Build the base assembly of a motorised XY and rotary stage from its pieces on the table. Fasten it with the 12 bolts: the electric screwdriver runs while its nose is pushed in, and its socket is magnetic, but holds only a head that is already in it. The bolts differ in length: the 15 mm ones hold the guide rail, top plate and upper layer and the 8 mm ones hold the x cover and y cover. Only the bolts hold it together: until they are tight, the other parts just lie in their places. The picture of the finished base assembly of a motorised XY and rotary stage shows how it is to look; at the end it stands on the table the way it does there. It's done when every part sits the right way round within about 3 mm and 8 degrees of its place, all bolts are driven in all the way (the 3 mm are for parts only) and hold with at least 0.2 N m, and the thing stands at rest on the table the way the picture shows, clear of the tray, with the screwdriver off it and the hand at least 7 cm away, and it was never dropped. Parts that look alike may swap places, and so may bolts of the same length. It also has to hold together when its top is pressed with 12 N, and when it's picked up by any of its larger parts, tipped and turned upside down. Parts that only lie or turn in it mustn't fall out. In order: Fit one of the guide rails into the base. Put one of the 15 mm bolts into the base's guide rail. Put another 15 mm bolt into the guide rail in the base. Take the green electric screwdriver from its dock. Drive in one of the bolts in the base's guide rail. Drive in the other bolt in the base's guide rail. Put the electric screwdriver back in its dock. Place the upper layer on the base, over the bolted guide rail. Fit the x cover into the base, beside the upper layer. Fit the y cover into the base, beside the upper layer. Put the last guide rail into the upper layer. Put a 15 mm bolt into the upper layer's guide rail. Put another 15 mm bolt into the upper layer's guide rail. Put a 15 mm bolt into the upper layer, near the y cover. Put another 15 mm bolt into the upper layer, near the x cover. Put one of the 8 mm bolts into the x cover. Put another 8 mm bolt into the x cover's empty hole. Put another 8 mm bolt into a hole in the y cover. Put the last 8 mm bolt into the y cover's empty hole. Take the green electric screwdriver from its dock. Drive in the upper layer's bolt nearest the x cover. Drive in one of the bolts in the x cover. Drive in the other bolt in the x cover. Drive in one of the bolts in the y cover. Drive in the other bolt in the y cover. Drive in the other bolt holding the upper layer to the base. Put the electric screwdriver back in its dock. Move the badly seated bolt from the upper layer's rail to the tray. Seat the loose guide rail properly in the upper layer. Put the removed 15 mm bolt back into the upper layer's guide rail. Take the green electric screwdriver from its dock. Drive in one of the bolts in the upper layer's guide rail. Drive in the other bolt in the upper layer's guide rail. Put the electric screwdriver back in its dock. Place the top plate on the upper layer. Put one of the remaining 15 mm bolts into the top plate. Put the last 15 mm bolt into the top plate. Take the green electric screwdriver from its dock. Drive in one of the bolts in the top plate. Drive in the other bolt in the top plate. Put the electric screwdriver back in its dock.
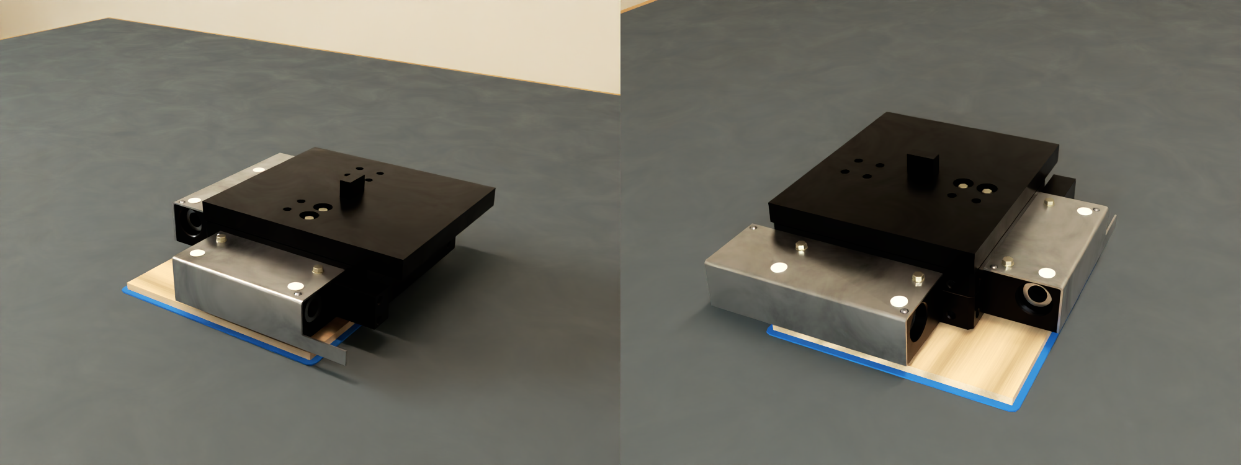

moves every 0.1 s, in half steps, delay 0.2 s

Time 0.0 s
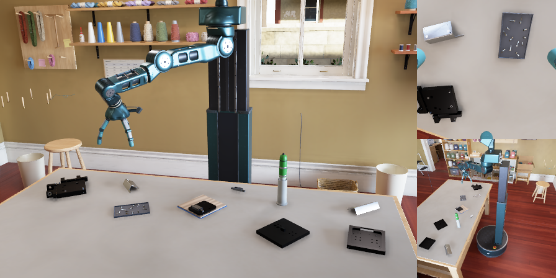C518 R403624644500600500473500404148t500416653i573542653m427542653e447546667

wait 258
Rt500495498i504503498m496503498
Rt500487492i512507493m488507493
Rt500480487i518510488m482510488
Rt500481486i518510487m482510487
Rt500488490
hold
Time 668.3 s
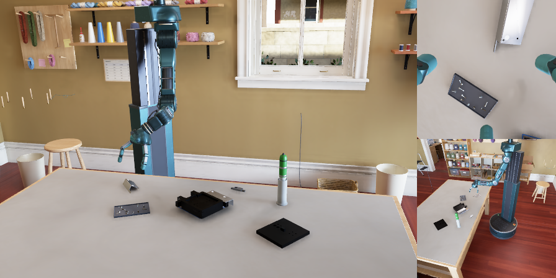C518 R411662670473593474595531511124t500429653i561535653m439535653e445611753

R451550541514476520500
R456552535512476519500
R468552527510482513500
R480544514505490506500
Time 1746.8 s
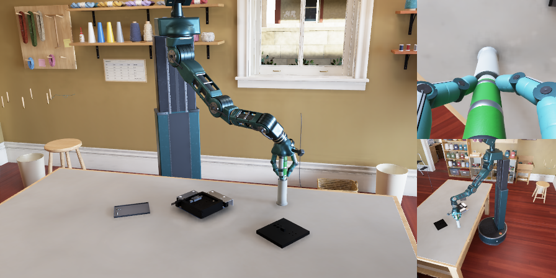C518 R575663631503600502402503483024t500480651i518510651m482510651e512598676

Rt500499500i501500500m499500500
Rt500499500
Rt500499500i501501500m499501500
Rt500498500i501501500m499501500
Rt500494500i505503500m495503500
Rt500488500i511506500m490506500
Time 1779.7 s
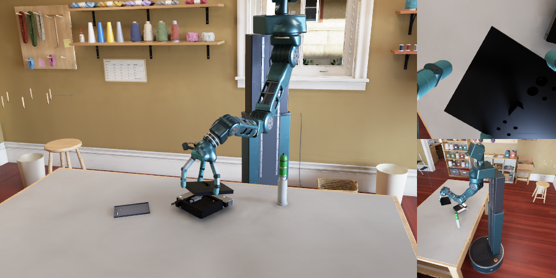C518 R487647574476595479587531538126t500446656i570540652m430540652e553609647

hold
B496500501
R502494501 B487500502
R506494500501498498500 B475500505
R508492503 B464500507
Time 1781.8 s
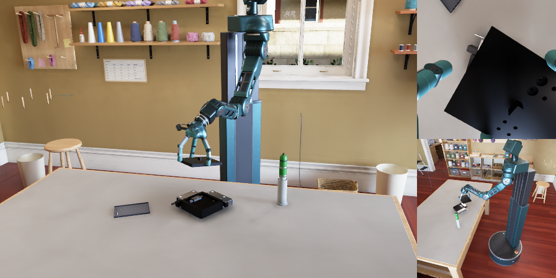C518 R478646640479595476582530548126t500446656i570540652m431540652e536609720

R494498504 B505500497
R492496507501502498500 B505500496
R492494507 B506500494
R493492506 B507500493
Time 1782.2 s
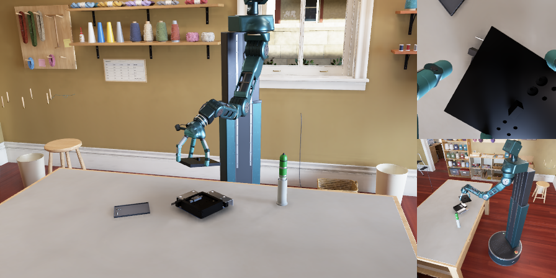C518 R477647640479595476583531547126t500446656i570540652m431540652e535609720

R496494505 B509500492
R498496504502502501500 B509500492
R499496502 B510500491
R499496502 B510500491
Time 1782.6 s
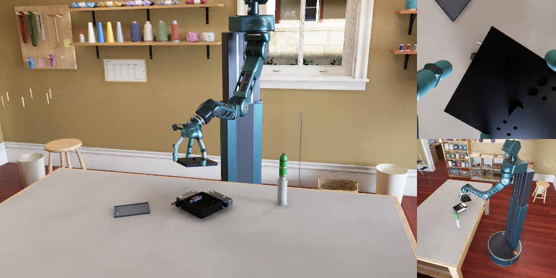C518 R473646640478595476584530545126t500446656i570540652m431540652e534609718

B511500491
R498494504501500498500 B511500490
B511500490
R499494502 B511500490
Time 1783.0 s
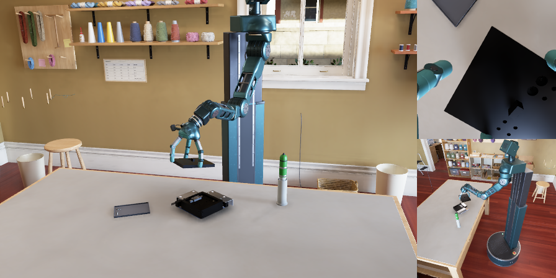C518 R470647638477595478585531542126t500446656i570540652m431540652e534609714

B511500491
B511500491
R504494501 B510500491
B509500492
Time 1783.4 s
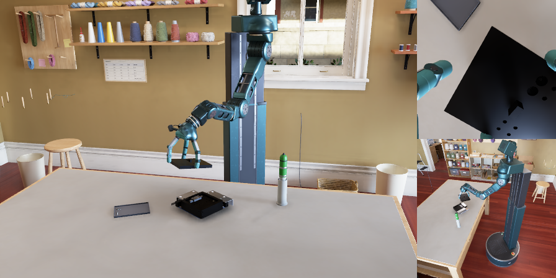C518 R468647636476595478587531540126t500446656i570540652m431540652e533609711

R504496499 B508500493
R504496499 B507500494
R504494499 B506500494
R504494499 B505500496
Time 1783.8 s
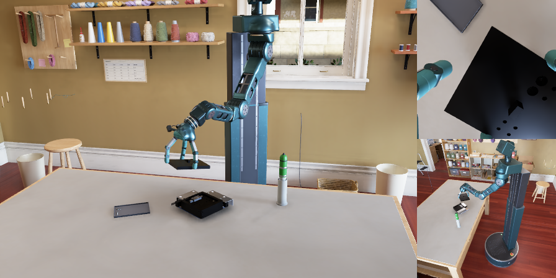C518 R466647635476595479587531538126t500446656i570540652m431540652e533609707

R507494498501498498500 B503500497
R507494498 B502500498
R506494500
R506494500
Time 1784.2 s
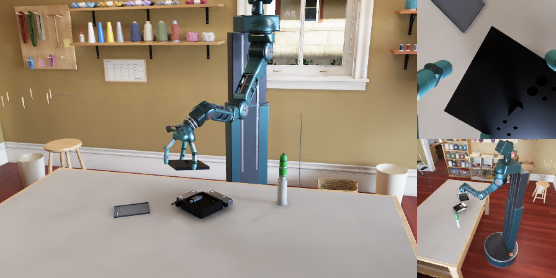C518 R465647633476595479588530537126t500446656i570540652m431540652e533609705

B501500499
B503500498
R499496502 B504500497
R497496503 B505500496
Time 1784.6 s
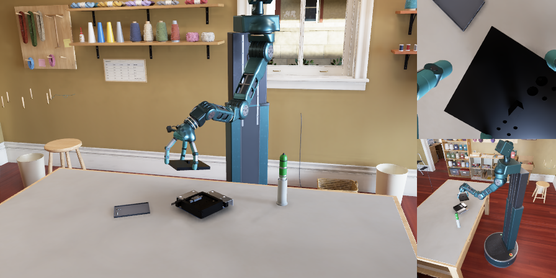C518 R466647633476595479588530537126t500446656i570540652m431540652e533609705

R496494505 B506500495
R496494505 B507500494
R496496505 B507500493
R497496503500502500500 B508500492
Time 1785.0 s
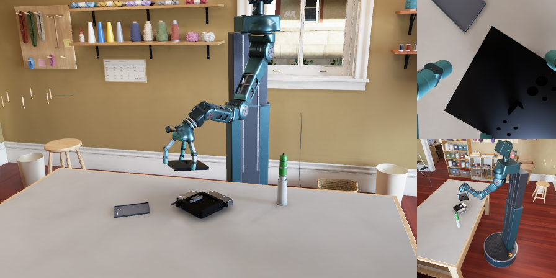C518 R464647632476595479588530536126t500446656i570540652m431540652e532609704

R499494504 B509500492
R499494502 B510500492
B510500491
R499494502 B511500490
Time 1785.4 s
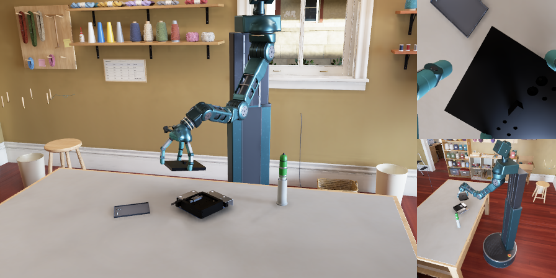C518 R461647632475595480589531533126t500446656i570540652m431540652e531609701

R499494504 B511500490
B511500490
B511500490
B512500490
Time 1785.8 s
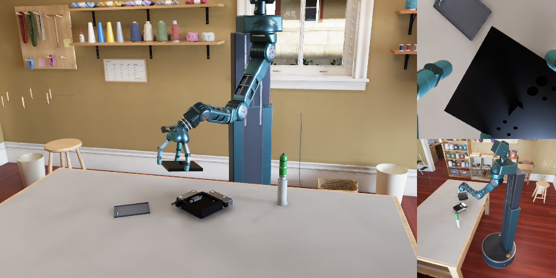C518 R458647631474595481590531531126t500446656i570540652m431540652e530609698

B512500490
B511500490
B511500490
B511500491
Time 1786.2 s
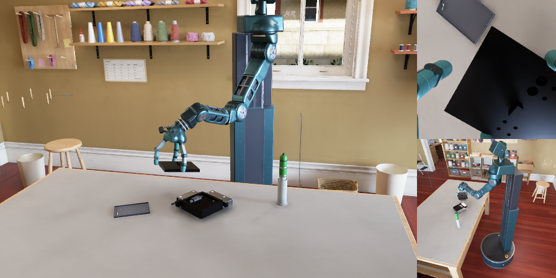C518 R455647629474595481591531529126t500446656i570540652m431540652e529609694

B510500491
R504496501 B509500492
B509500492
R504494499 B508500493
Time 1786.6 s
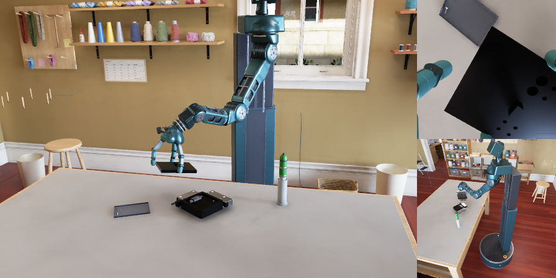C518 R453647628473595482591531526126t500446656i570540652m431540652e528609691

B507500493
R504494499 B506500494
R504494501 B506500495
R506494499500498498500 B505500496
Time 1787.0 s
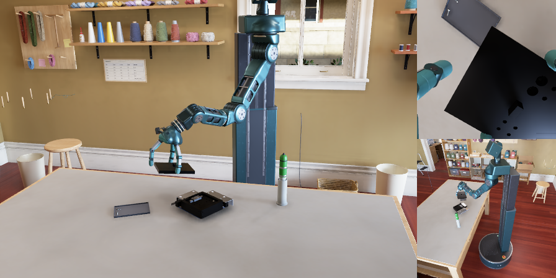C518 R451647626473595483592531524126t500446656i570540652m431540652e528609688

R507494497 B503500497
R507496497 B502500498
R506494499
R504494501 B504500497
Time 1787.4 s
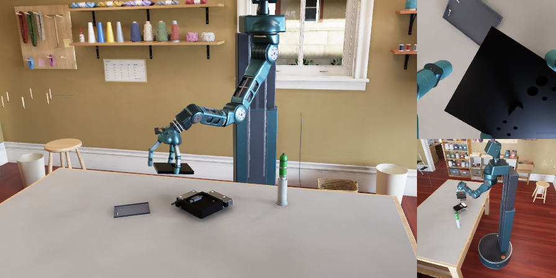C518 R450647625473595483592531524126t500446656i570540652m431540652e528609687

R497494504 B511500491
R488496512500502498500 B517500485
R484496512500504498500 B515500487
R495498503
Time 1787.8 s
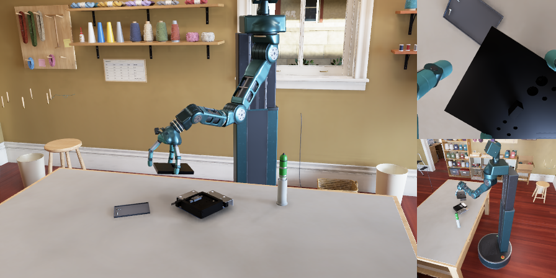C518 R450646625473595483592531523126t500446656i570540652m431540652e527609685

R511494493500498500500
R519490495500496500500
R517490496
R509494495
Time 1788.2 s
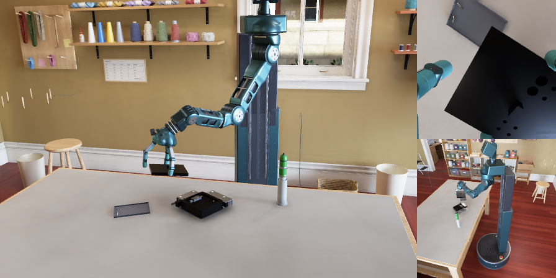C518 R446647623473595484593530520126t500446656i570540652m431540652e525609682

hold
R501498496
hold
hold
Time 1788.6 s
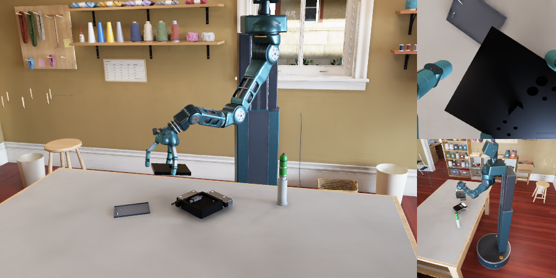C518 R448647623472595484593531521126t500446656i570540652m431540652e526609682

hold
R502498500500500500500
hold
hold
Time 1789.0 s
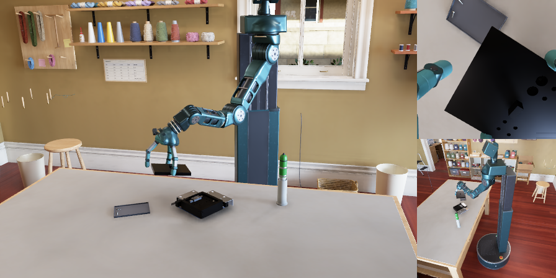C518 R448646623472595484593531521126t500446656i570540652m431540652e526609682

hold
hold
hold
hold
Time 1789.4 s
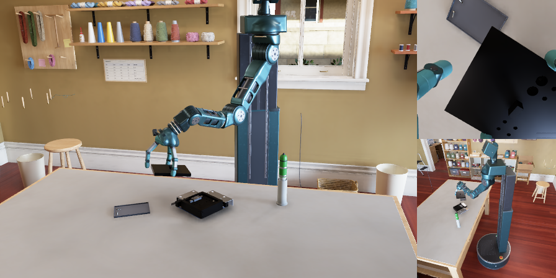C518 R448647622472595484593531521126t500446656i570540652m431540652e527609682

hold
hold
hold
hold
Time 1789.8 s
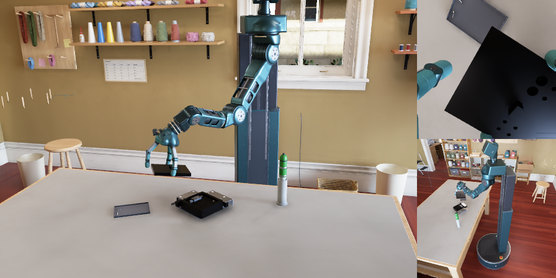C518 R448647622472595484593531521126t500446656i570540652m431540652e527609682

hold
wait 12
R504496501
R517504494502492498500
R534514487505484497500
